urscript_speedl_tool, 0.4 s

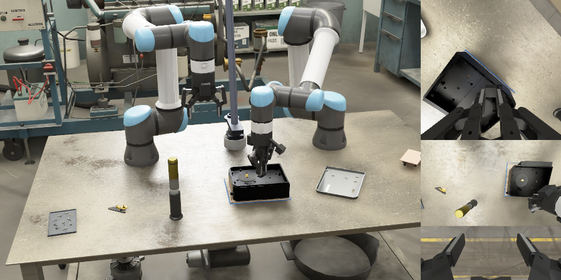R -36 662 1610, 0 100 0, 99 0 14, 85. L 160 903 1678, 1 100 1, -67 1 -74, 18. Camera 1045, -1 43 90, 100 3 0

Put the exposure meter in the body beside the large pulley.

speedl(in_tool([0.000, 0.000, 0.000, 0.00, 0.00, 0.00]), a=5) # right
rq_move(1) # right
speedl(in_tool([-0.111, 0.071, -0.008, -0.01, 0.01, 1.38]), a=5) # left
rq_move(228) # left
